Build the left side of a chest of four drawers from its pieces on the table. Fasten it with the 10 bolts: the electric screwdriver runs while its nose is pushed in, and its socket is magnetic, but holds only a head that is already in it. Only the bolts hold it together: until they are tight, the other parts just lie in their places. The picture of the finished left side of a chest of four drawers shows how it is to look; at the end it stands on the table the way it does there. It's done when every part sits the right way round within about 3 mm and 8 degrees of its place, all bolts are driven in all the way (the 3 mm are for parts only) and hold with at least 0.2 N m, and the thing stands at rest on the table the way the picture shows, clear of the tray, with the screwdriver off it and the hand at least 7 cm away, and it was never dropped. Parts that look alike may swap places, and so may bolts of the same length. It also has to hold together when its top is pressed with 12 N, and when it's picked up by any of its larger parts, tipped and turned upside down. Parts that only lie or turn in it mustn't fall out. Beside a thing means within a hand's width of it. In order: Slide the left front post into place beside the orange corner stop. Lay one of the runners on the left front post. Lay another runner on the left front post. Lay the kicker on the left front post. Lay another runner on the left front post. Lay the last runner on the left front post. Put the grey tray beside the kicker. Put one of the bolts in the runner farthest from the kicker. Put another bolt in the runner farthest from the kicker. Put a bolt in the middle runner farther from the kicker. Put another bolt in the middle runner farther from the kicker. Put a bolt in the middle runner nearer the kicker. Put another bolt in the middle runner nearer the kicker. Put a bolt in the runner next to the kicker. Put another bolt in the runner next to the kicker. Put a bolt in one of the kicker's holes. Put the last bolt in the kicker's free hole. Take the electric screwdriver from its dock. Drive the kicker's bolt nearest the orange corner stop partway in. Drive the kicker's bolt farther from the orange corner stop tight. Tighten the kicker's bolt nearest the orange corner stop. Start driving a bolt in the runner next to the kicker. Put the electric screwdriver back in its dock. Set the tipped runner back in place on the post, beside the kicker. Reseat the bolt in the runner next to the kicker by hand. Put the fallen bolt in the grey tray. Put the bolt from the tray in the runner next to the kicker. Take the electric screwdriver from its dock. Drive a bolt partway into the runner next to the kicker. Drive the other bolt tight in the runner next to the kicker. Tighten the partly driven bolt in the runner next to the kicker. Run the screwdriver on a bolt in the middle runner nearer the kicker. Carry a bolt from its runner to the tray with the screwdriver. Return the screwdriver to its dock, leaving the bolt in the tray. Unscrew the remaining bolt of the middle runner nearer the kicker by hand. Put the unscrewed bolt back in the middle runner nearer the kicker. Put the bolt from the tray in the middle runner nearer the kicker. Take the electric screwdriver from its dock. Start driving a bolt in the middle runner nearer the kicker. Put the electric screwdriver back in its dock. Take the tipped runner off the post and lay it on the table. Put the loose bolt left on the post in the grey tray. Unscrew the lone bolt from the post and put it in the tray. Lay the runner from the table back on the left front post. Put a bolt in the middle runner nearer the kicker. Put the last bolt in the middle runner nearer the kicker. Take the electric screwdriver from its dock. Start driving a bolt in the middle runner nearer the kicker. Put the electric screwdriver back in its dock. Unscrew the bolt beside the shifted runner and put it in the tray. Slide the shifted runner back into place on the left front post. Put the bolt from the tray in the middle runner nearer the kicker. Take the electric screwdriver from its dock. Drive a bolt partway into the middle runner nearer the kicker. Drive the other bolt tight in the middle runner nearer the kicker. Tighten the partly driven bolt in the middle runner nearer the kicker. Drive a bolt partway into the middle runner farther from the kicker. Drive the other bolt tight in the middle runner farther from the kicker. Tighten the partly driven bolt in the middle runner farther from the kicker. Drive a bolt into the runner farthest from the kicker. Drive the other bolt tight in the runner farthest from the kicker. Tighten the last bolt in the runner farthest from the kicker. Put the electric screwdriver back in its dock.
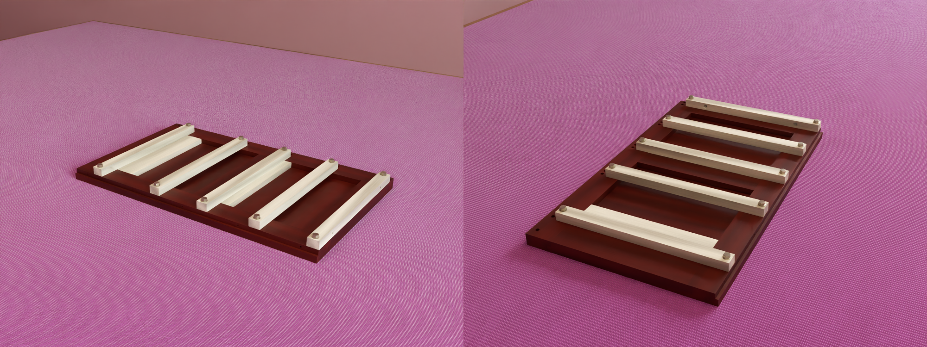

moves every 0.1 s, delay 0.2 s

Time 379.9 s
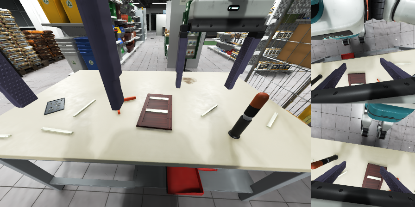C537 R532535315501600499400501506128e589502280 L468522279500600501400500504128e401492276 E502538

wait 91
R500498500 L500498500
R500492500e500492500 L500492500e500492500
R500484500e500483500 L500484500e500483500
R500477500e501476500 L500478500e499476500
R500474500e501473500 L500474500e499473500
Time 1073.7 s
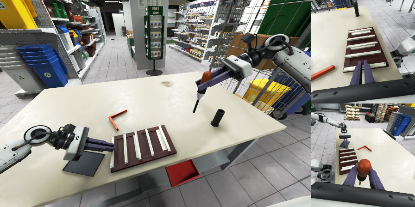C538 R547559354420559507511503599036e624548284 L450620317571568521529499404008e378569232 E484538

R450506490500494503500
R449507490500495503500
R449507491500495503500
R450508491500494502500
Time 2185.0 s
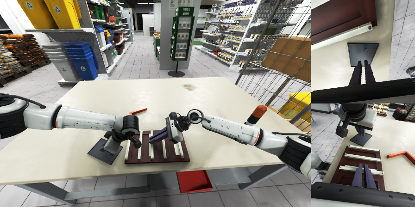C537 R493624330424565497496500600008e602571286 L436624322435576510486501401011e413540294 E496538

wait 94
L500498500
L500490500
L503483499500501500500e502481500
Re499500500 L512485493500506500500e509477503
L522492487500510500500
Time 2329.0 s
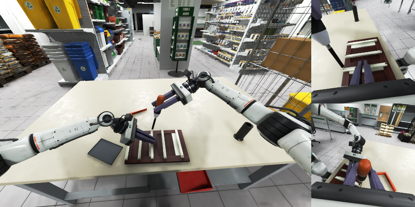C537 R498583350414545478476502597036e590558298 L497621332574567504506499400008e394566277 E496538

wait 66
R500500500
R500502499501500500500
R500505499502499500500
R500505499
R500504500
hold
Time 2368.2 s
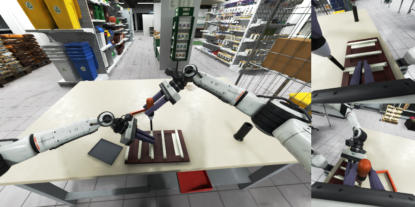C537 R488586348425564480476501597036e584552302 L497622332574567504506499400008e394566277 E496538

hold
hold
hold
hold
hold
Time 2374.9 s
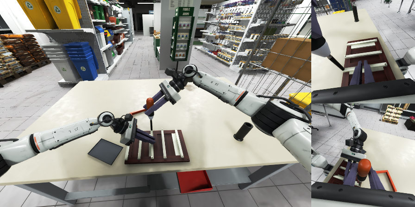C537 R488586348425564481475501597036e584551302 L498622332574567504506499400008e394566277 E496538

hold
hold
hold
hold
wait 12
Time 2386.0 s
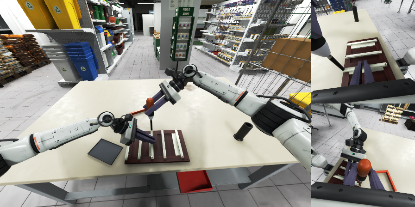C537 R488586348425564481475501597036e584551302 L498622332575567504506499400008e394566277 E496538

hold
hold
hold
hold
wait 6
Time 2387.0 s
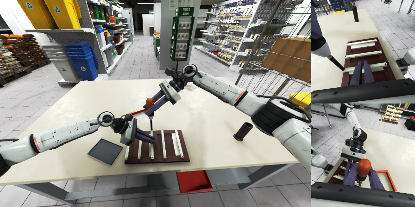C537 R488586348425564481475501597036e584551302 L498621332575567504506499400008e394566277 E496538

hold
hold
hold
hold
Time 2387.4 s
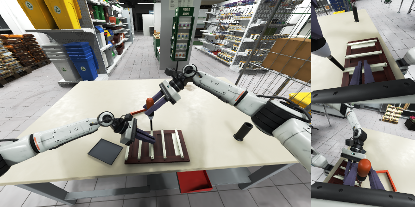C537 R488586348426564481475501597036e584551302 L498621332575566504506499400008e394566277 E496538

hold
hold
hold
hold
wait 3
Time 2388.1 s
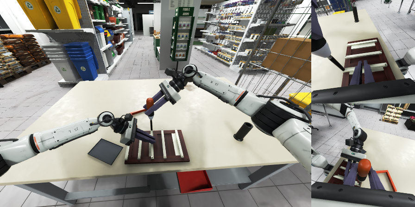C537 R488586348426564481475501597036e584551302 L498621332575566504506499400008e394566277 E496538

hold
hold
hold
hold
hold
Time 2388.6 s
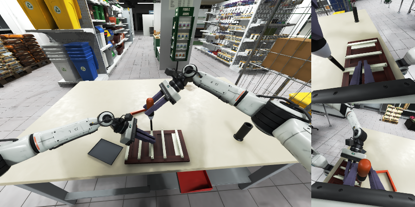C537 R488586348426564481475501597036e584551302 L498621332575566504506499400008e394566277 E496538

hold
hold
hold
hold
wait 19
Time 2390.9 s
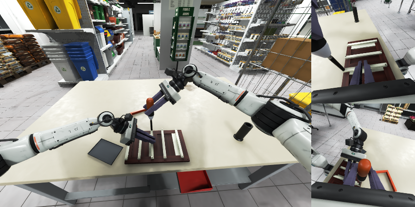C537 R488586348426564481475501597036e584551302 L498621332575566504506499400008e394566277 E496538

hold
hold
hold
hold
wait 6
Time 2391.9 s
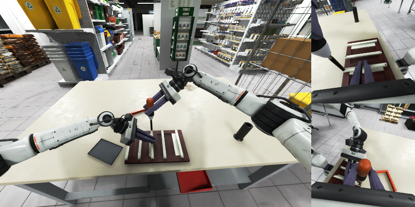C537 R488586348426564481475501597036e584551302 L498621332575566504506499400008e394566277 E496538

hold
hold
hold
hold
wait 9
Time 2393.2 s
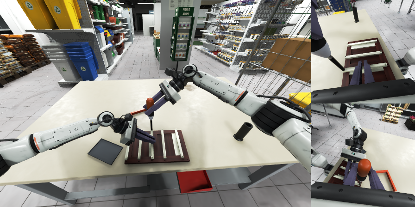C537 R488586348426564481475501597036e584551302 L498621332575566504506499400008e394566277 E496538

hold
hold
hold
hold
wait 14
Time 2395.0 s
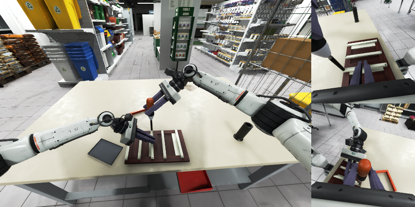C537 R488586348426564481475501597036e584551302 L498621332575566504506499400008e394566277 E496538

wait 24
L496510498
hold
L495510498
hold
L495510498
hold
hold
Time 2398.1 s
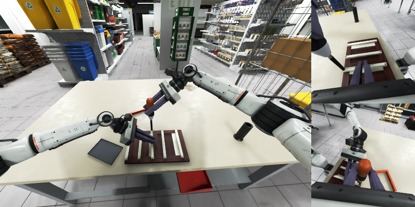C537 R488586348426564481475501597036e584551302 L497621332575566504506499400008e394566277 E496538

hold
hold
hold
hold
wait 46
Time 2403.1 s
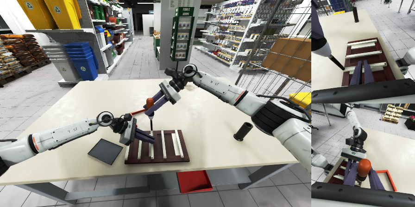C537 R488586348426564481475501597036e584551302 L497621332575566504506499400008e394566277 E496538

hold
hold
hold
hold
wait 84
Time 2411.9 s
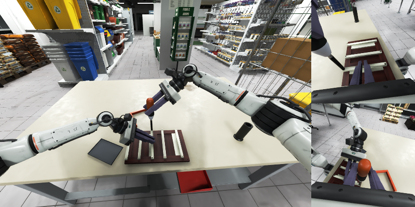C537 R488586348426564481475501597036e584551302 L497621332575566504506499400008e394566277 E496538

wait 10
R500500501
R500499501
hold
R500498501
R500497501
R501496501
R501495501
R500495501
R500497500
R500498500
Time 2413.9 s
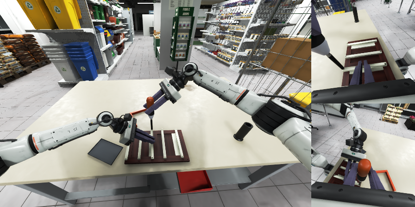C537 R488584348426564481476500597036e584551302 L497621332575566504506499400008e394566277 E496538

R500497501
R500496501
R500496500
R500496500
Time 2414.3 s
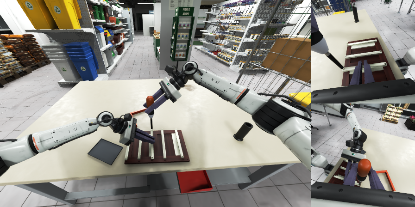C537 R488583348426564481475500597036e584550302 L497621332575566504506499400008e394566277 E496538

R500495501
R500494501
R500493500
R500492500
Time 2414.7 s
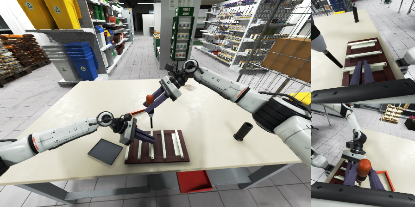C537 R488581348426564481475501597036e584549303 L497621332575566504506499400008e394566277 E496538

R500492501
R500493501
hold
hold
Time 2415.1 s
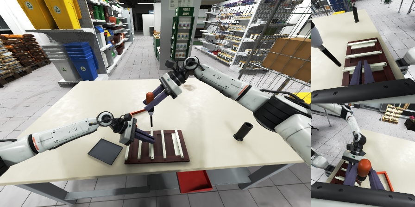C537 R488578348426564481475500597036e584548303 L497621332575566504506499400008e394566277 E496538

hold
R500500501
hold
hold
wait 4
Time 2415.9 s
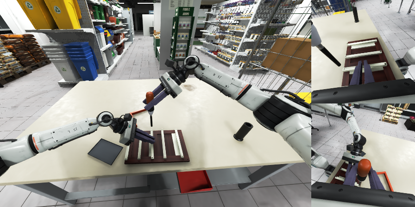C537 R488577348426564481475501597036e584547303 L497621332575566504506499400008e394566277 E496538

hold
hold
hold
hold
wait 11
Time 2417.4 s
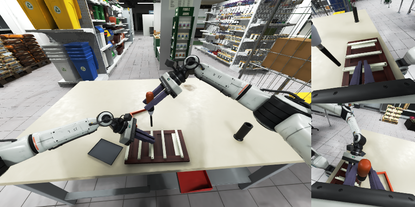C537 R488577348426564481475501597036e584547303 L497621332575566504506499400008e394566277 E496538

hold
hold
hold
hold
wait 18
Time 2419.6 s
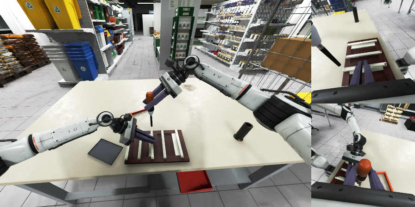C537 R488577348426564481475501597036e584547303 L497621332575566504506499400008e394566277 E496538

hold
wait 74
R500499501
R500496501 L496509498
R500493500
